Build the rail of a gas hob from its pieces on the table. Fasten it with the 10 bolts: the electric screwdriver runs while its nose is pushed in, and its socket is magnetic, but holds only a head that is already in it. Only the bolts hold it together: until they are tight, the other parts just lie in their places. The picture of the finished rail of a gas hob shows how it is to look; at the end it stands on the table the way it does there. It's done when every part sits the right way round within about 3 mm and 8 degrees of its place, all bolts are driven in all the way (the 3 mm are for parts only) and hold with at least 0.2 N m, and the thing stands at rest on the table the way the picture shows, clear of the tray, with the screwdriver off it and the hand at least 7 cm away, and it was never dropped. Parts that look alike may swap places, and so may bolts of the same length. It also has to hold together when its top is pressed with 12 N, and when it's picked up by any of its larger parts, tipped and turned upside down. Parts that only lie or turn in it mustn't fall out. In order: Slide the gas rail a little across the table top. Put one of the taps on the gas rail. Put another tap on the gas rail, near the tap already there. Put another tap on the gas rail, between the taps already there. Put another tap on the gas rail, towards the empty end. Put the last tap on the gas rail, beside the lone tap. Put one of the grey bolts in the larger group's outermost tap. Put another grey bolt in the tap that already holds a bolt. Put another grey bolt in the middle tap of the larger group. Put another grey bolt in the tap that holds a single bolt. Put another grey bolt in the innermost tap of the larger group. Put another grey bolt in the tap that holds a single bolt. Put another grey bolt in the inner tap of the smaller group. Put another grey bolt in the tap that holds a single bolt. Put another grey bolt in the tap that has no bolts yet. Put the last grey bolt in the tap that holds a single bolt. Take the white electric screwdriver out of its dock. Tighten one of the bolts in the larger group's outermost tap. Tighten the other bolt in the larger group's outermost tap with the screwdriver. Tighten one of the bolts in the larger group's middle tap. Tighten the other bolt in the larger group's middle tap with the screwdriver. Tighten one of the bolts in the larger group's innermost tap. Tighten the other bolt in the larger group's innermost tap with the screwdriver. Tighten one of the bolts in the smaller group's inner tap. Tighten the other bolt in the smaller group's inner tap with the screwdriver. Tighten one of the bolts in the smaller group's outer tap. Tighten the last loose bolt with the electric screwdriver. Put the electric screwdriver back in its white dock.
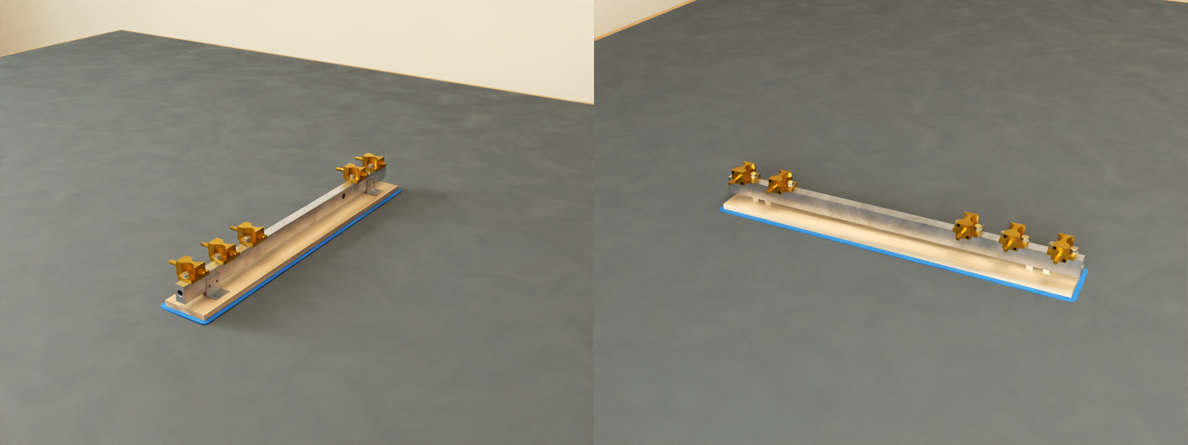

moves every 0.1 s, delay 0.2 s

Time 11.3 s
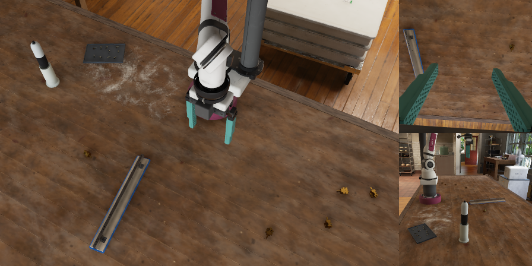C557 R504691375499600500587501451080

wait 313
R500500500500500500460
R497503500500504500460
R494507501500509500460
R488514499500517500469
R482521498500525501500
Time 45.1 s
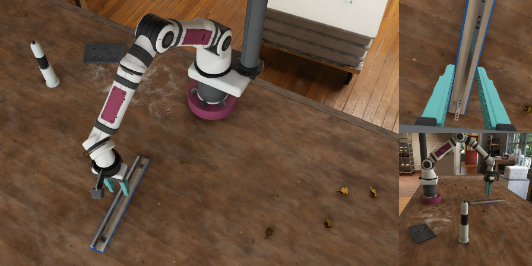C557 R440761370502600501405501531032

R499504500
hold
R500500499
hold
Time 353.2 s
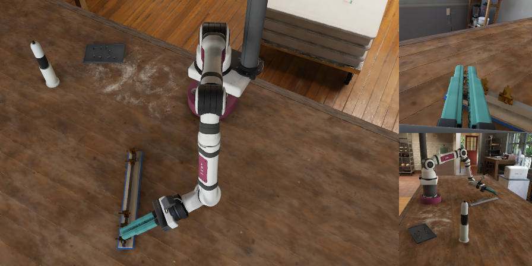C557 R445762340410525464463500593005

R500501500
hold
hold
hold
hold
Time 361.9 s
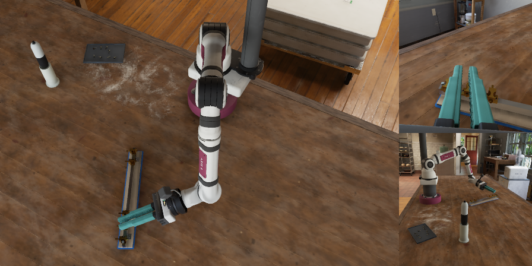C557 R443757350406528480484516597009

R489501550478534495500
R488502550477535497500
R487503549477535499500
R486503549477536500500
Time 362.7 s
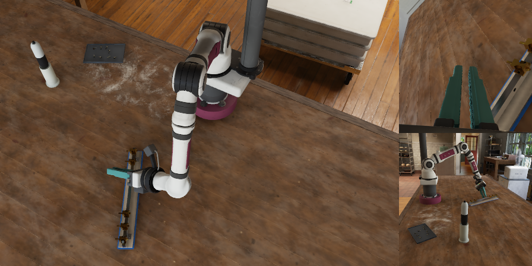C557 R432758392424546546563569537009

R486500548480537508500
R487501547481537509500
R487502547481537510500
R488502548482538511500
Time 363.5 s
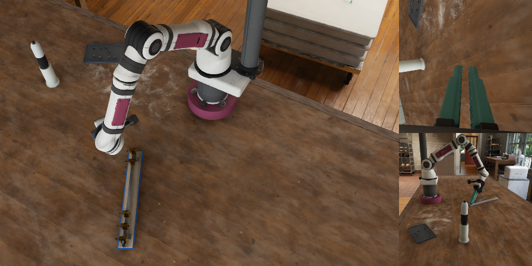C557 R420759434476569568523572435009

R500500500500501500500
hold
hold
hold
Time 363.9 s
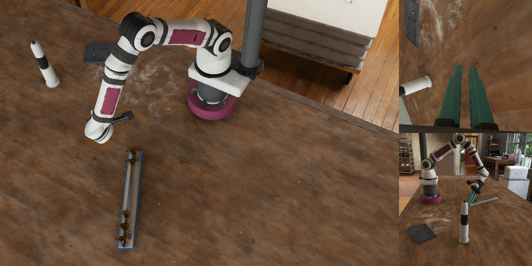C557 R420759436480570568516571432009

hold
R495501513497510504500
R489502533491525509500
R487503544487535512500
R488504547487538513500
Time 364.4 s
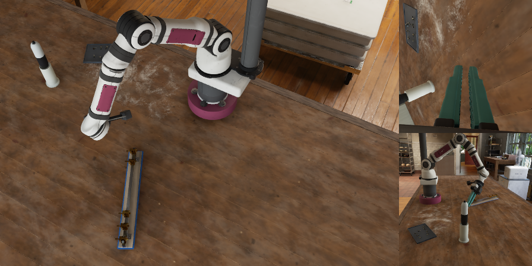C557 R417760443488573567499567426009

R488504548489539513500
R487503548490539514500
R486503548491539514500
R485503548491540514500
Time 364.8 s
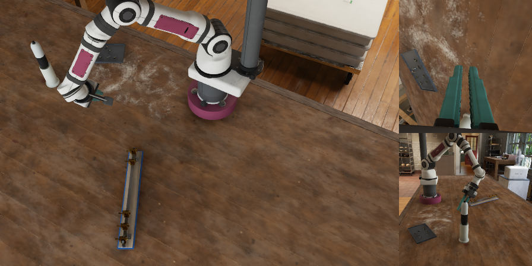C557 R412762464508584553444548432009

R486503548492540513500
R487502548493540513500
R488501548493540513500
R489500548493540513500
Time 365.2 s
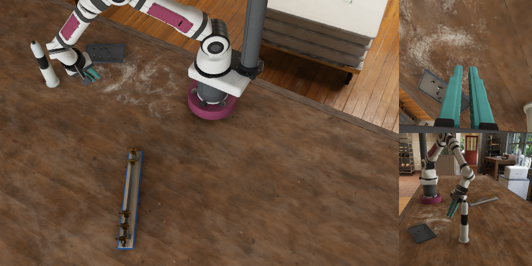C557 R406763485517593533407526475009

R489501548494540513500
R489504549494540513500
R488505547494540512500
R487504544494538511500
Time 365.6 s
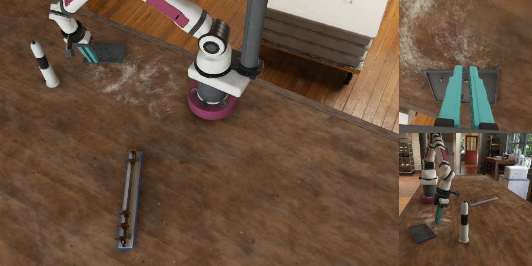C557 R402764506513598512406509533009

R488505538495532510500
R491508529497524507500
R494509518499515505500
R497508508500506503500
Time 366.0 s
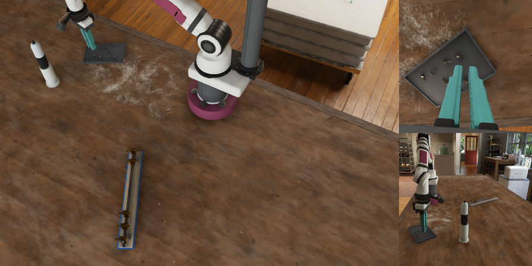C557 R397766522504600500432502573009

R499505503500502501500
hold
hold
hold
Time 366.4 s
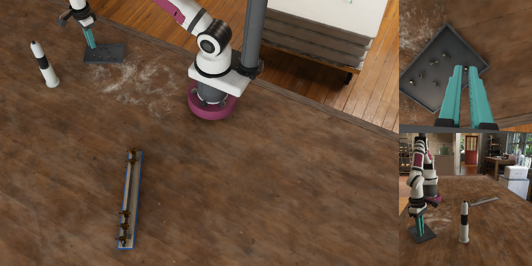C557 R396768524501600500436501577009

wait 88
R500501500
R499502499
R497504498
R497506498500501500500
R498507498
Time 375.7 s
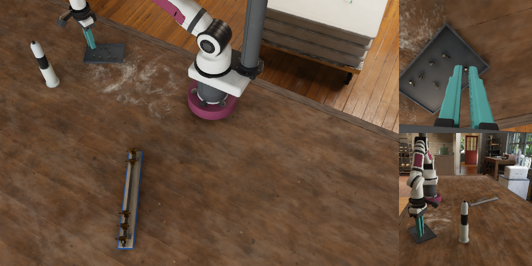C557 R395769524501600500436501577009

R498506499
R499504500
R500503500
hold
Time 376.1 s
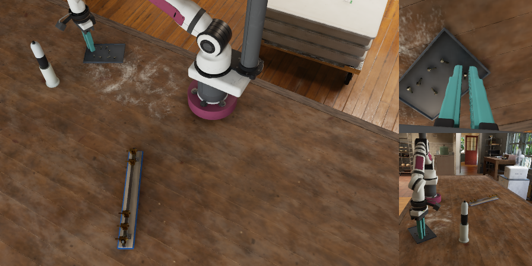C557 R395772523501600500437501577009

hold
hold
R499500500
hold
hold
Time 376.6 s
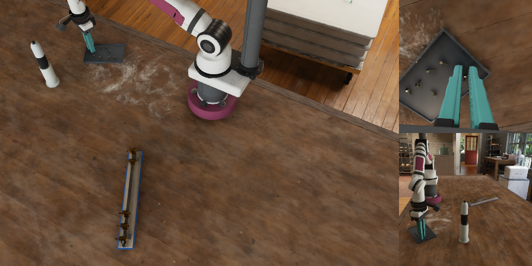C557 R395772523501600500437501578009

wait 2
R500500500500500500503
R500500500500500500503
R500500500500500500503
R500500500500500500496
hold
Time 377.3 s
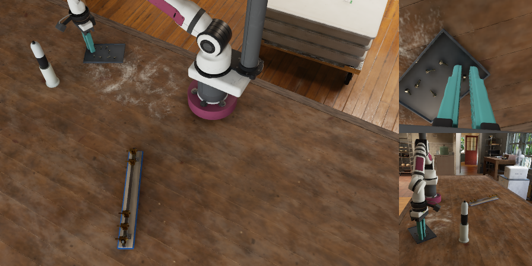C557 R395772523501600500437501577012

hold
hold
R500500500500500500497
hold
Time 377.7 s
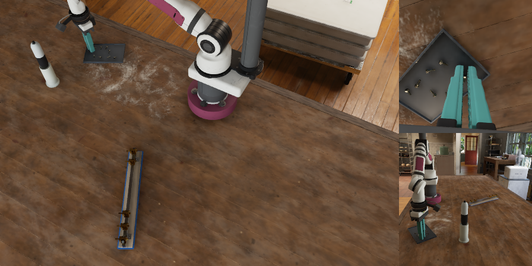C557 R395772523501600500437501577006

hold
R500500500500500500508
hold
hold
hold
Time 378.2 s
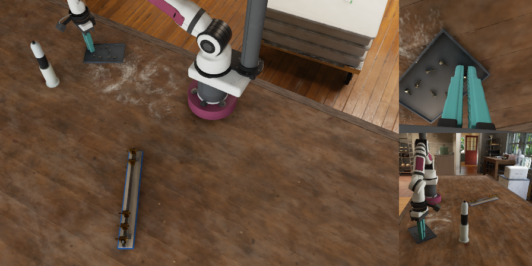C557 R395772523501600500437501577005

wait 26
R500498500
R501495500
R502492497500498499500
R502490492501493498500
R505489483503485495500
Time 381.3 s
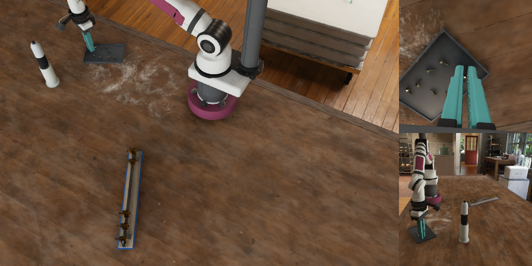C557 R395771523501600500437501577005

R509490473504477491500
R511493463505468488500
R511496456506462486500
R512497454506459484500
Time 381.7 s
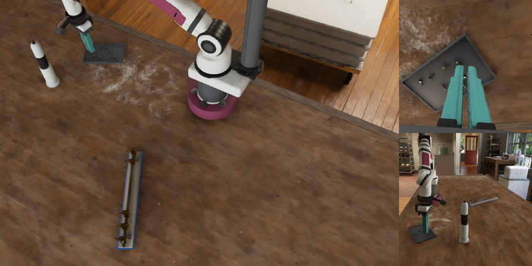C557 R398767514509599506418504557005

R512497453506458484500
R513497454506458484500
R515497456507457483500
R515498457508458483500
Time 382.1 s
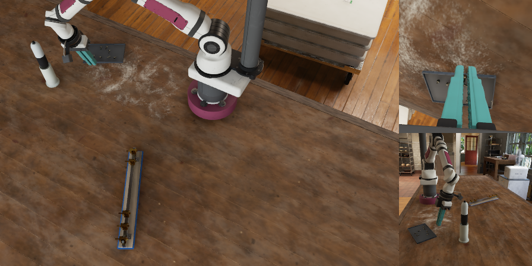C557 R403765494521594527402522500005

R513498456508459483500
R513498454509459482500
R513498452510459482500
R514497451510460483500
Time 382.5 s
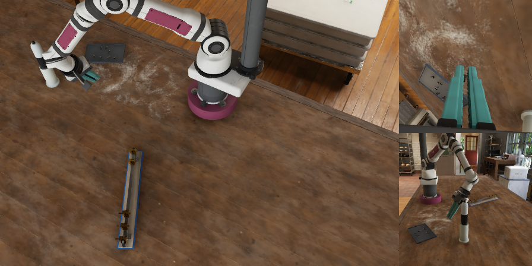C557 R408764475518584552429547448005

R515495452511460483500
R514495454512461483500
R512496455514461483500
R509498466511471487500
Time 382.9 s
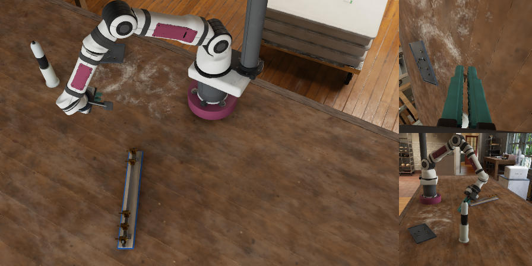C557 R414762454499570571483570431005

R504500485
R501501497500498499500
R500500500
hold
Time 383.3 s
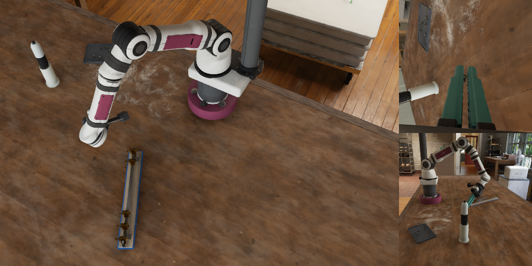C557 R417761443484562577516578440005

hold
hold
R503500488505490496500
R508498469512474490500
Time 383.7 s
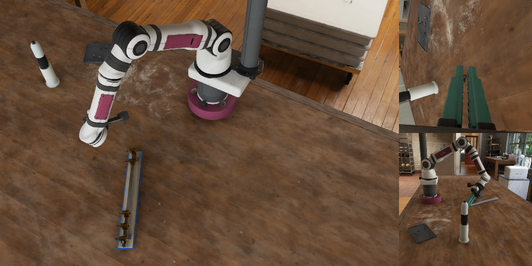C557 R417761443484562576516578440005

R511497456516464486500
R513496452518462486500
R513496452519463487500
R511496453520463488500
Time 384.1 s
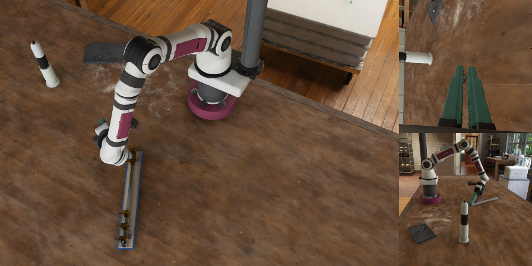C557 R422759426457550575551582475005

R511497453521463490500
R513498453522463491500
R513497453523464493500
R514495453524464495500
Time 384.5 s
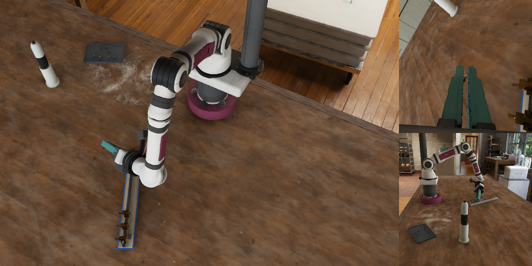C557 R428758402424536553561569540005

R514494453524464496500
R514494453524464498500
R513494453524464500500
R513495453524464502500
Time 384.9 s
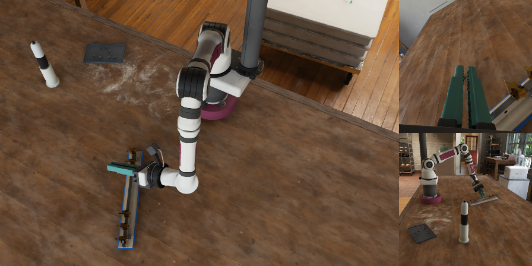C557 R434755381405527518528542586005

R512497454523466503500
R511499456521468505500
R510502464517472505500
R508506474513479504500
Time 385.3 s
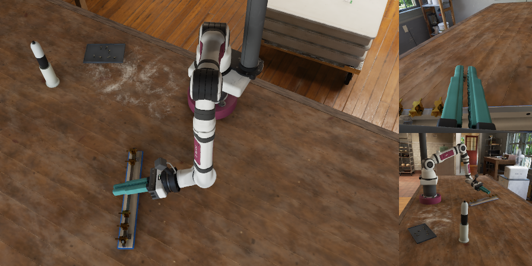C557 R439754364404522483486514598005

R505507484508487503500
R501506493503494501500
R499504498501498500500
hold
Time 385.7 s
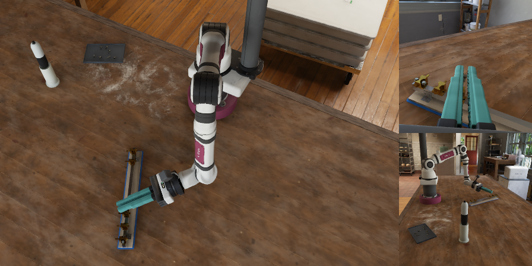C557 R442757356408521466465500594005

hold
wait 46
R501500497
R502501492
R505502486
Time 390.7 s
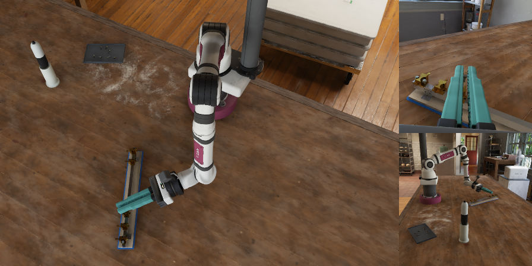C557 R442757356409521466465500594005

R507502482
R507502481
R507503483499499500500
R505505489
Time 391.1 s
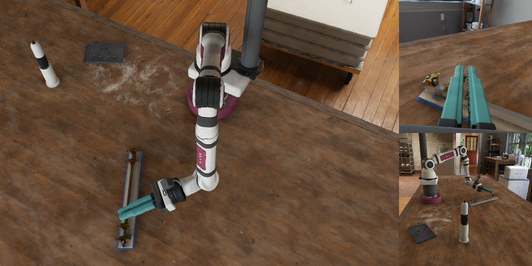C557 R444758350408521466465500594005

R503505495
R502505499
R501505500
hold
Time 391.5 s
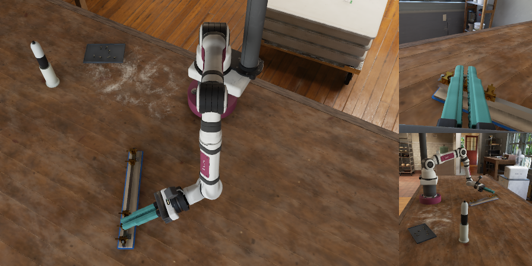C557 R446760346409521465465500594005

hold
R500500500
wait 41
R499500500
hold
hold
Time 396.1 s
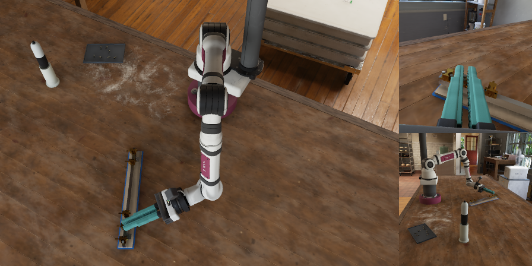C557 R446761346409521465464501593005

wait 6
R500500500498501500500
R500500500496501501500
R499501500496500501500
R499502500497500500500
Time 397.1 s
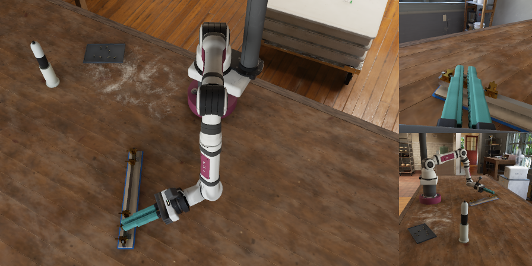C557 R446761346408519465465503594005

R500502500498500500500
hold
R500501500
hold
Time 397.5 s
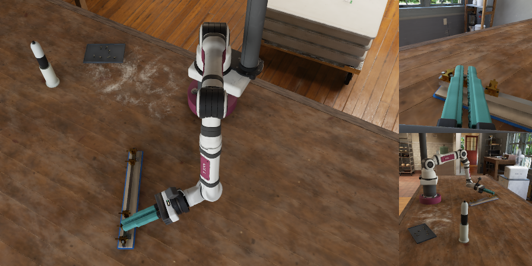C557 R446762346408518465465506594005

hold
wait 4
R500500500500500500515
R500500500500500500504
hold
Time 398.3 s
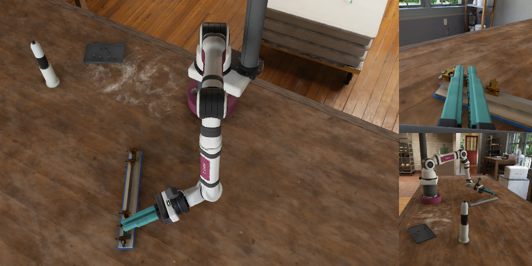C557 R446762346408518465465506593005

hold
hold
hold
hold
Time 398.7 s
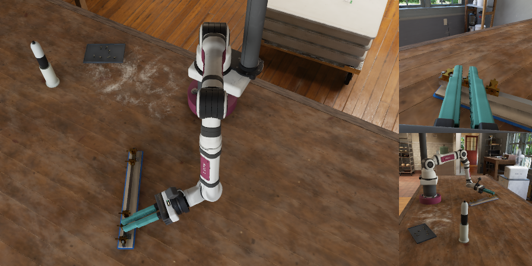C557 R445762346408518465465506593009

hold
hold
hold
hold
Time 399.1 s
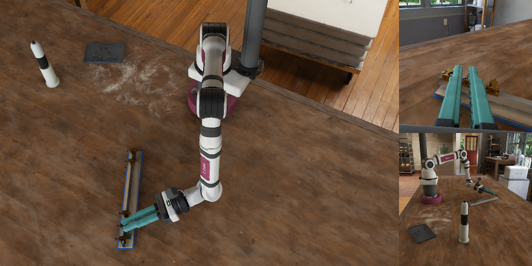C557 R446762346408518465465506593009

hold
hold
hold
hold
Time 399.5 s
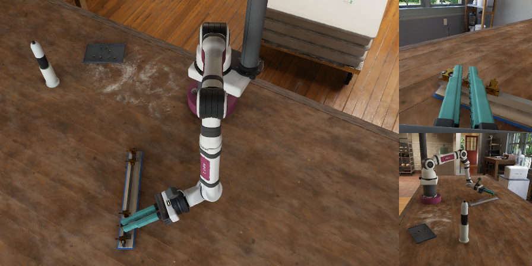C557 R446762346408518465465506593009

hold
hold
hold
hold
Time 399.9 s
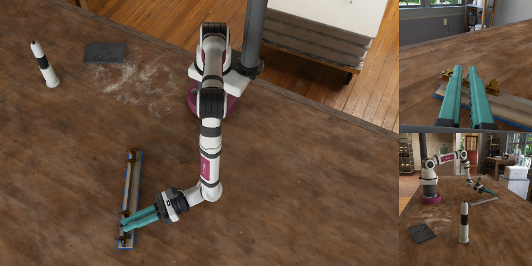C557 R446762346408518465465506593009

hold
hold
hold
hold
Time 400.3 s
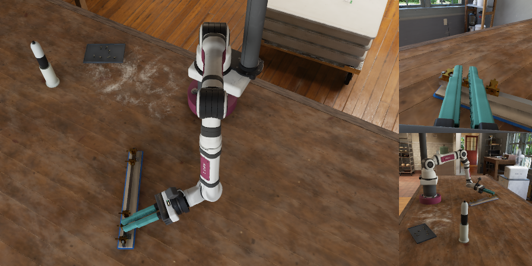C557 R446762346408518465465506593009

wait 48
R500498500
R500494503500502500500
R498490508501504500500
R496489515503508499500
R494491526506513498500
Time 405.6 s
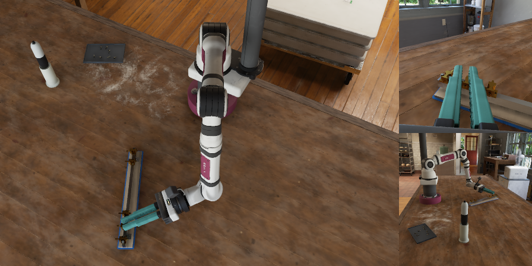C557 R445760347407518467468506594009

R493494536507518497500
R490498544508522496500
R489501548508523495500
R489502549508523493500
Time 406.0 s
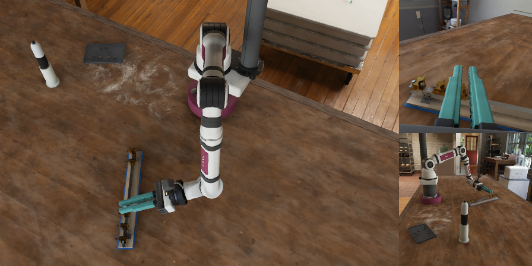C557 R442757362403524493492497600009

R489502549507523492500
R488501549506523491500
R488502548505523490500
R489503547504522490500
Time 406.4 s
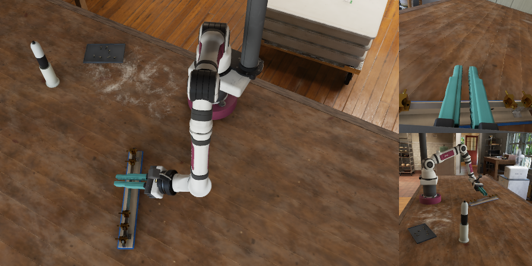C557 R436758383410534527524486596009

R489504548503521489500
R489503550501521488500
R490502551500520488500
R490501551499519489500
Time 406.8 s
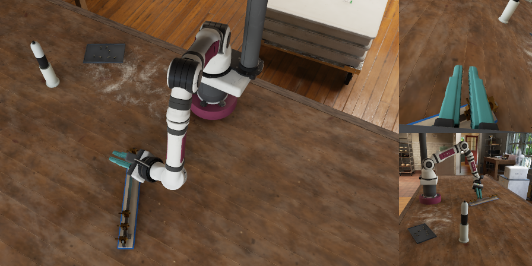C557 R431759404430546554549476584009

R490501550498519489500
R490502547496518489500
R489504546495518489500
R489503547494517490500
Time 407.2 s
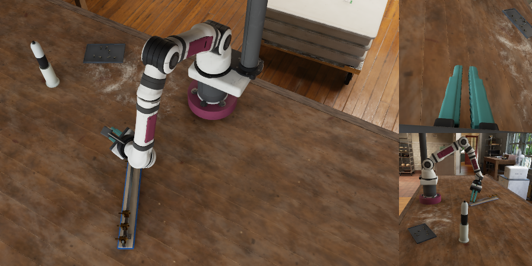C557 R427760426456559568565469569009

R489502549493516491500
R488501550492515492500
R487501549491515494500
R488501549490515495500
